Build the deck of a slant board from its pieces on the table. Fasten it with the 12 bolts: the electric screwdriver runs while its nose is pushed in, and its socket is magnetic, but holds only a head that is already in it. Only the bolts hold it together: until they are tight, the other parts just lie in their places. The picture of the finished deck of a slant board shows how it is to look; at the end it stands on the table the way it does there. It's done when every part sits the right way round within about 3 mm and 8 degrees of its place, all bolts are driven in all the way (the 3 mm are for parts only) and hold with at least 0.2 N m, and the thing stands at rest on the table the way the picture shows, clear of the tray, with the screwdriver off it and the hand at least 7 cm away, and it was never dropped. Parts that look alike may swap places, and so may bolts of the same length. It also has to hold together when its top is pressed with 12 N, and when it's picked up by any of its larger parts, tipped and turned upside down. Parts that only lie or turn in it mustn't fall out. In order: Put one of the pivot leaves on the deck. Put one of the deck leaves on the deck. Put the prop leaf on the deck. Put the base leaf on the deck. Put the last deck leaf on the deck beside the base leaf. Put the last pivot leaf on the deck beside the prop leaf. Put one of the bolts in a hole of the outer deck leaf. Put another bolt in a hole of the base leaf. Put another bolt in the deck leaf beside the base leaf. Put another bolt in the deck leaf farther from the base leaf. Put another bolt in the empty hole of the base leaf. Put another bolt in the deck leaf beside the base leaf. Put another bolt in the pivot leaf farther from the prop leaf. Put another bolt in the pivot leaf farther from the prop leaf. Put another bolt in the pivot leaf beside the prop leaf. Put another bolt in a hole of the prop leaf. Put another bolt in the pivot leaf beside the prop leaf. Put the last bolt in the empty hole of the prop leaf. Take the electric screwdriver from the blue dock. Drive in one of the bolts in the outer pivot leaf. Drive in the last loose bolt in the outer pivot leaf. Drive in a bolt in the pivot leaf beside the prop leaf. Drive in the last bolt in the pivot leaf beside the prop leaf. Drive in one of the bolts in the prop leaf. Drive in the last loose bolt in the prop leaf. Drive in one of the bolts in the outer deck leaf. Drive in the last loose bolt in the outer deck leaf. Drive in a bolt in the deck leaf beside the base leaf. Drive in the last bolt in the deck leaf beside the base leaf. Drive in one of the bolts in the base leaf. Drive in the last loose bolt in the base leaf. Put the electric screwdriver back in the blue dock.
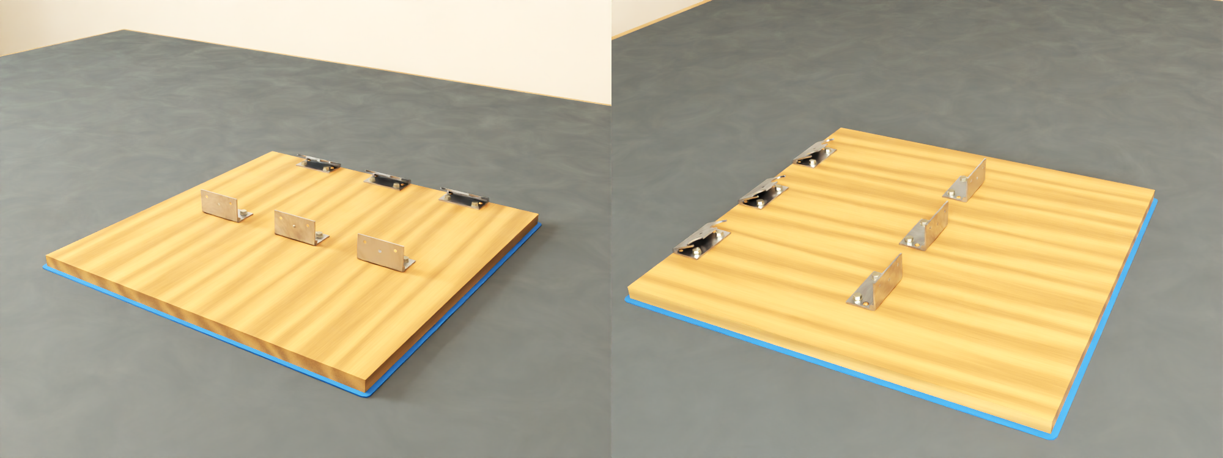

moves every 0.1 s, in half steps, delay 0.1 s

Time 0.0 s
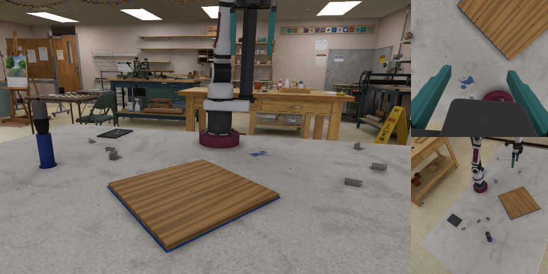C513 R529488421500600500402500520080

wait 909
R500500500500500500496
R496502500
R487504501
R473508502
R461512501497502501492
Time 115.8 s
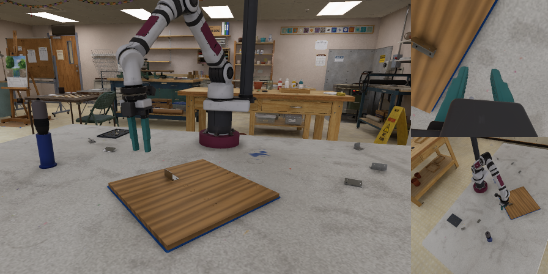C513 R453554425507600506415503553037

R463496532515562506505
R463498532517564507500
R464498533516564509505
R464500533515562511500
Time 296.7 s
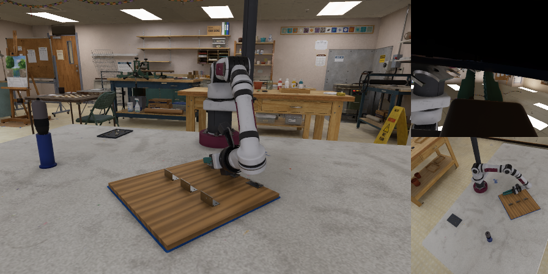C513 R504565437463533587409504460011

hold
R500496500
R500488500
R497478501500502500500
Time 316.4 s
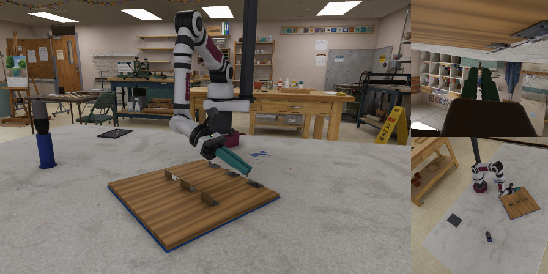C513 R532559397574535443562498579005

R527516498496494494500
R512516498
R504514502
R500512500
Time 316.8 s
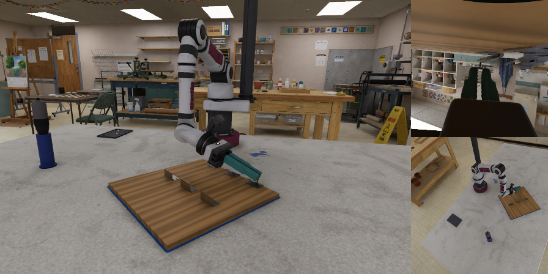C513 R536562397577532444559498581005

hold
R500504500
hold
R500500500
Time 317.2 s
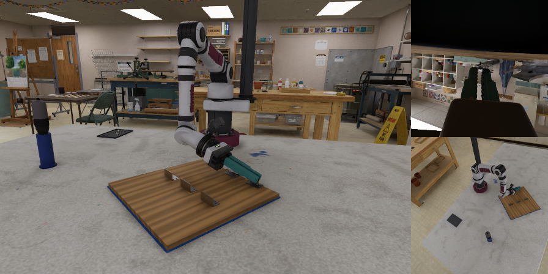C513 R535563397577532444559498580005

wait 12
R500504500
hold
R500504500
R500504500
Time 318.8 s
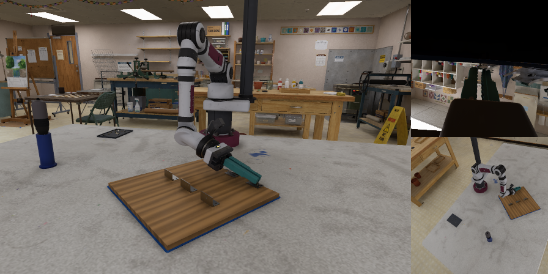C513 R535564397577532444559498580005

R500504500
R500504500
hold
R500500500
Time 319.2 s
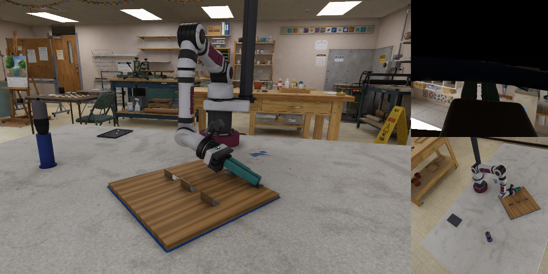C513 R535565397577532444559498580005

hold
hold
hold
hold
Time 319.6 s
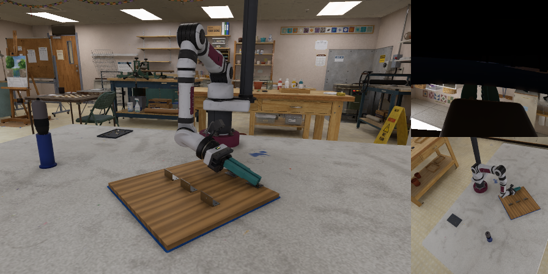C513 R535565397577532444559498580005

hold
R500500500500500500506
hold
hold
hold
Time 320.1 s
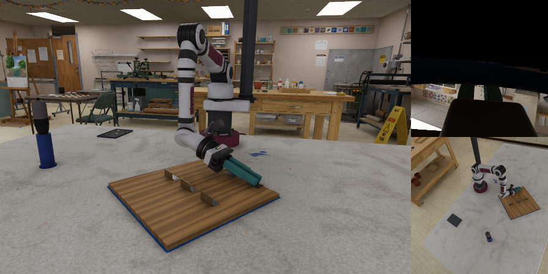C513 R535565397577532444559498580011

hold
hold
hold
hold
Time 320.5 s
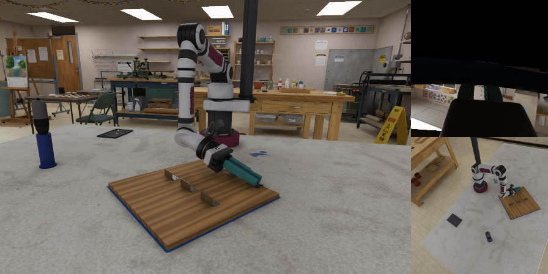C513 R535565397577532444559498580011

hold
hold
hold
hold
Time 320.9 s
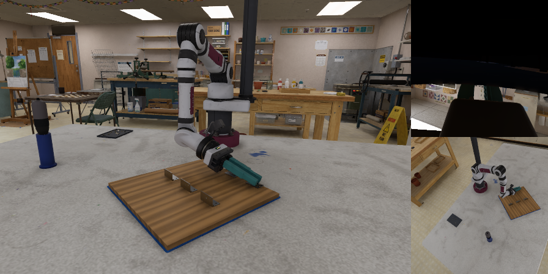C513 R535565397577532444559498580011

hold
hold
hold
hold
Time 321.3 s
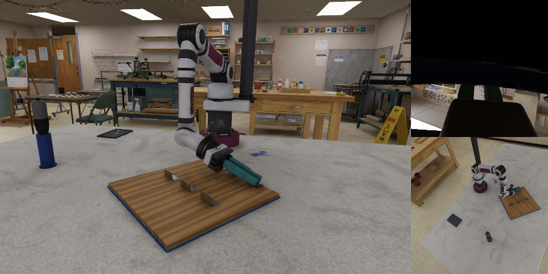C513 R535565397577532444559498580011

hold
hold
hold
hold
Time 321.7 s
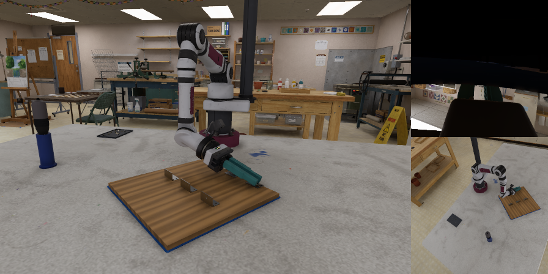C513 R535565397577532444559498580011

hold
hold
hold
hold
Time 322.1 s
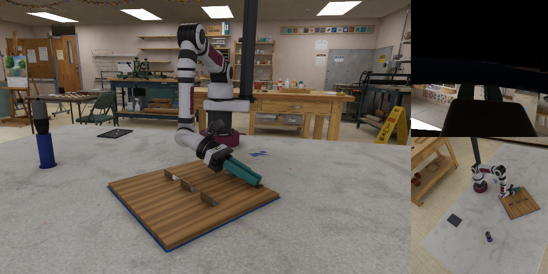C513 R535565397577532444559498580011

hold
hold
hold
hold
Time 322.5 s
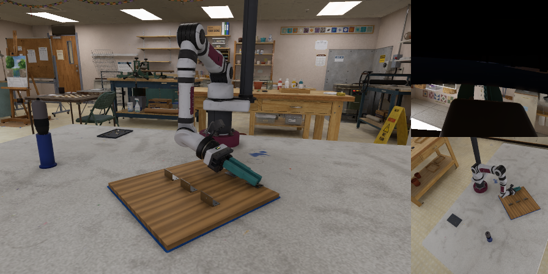C513 R535565397577532444559498580011

hold
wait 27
R500498500
R500492500
R500486500
